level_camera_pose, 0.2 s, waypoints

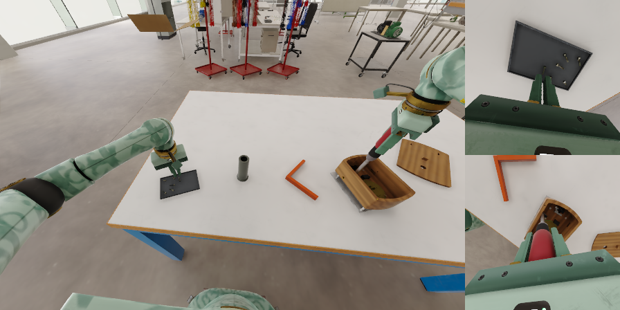R 443 321 329, 0 100 -1, 58 0 82, 35. L -220 502 360, 0 100 0, -91 0 -42, 5. Base. Head 6 48. Camera 1299, 0 74 67, 100 0 0
R611580332500600499558500582035 L445625340500600500409500458005 B500500500 E500500

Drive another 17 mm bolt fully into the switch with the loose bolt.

R611580332500600500558500582024 L445625340500600500409500458008
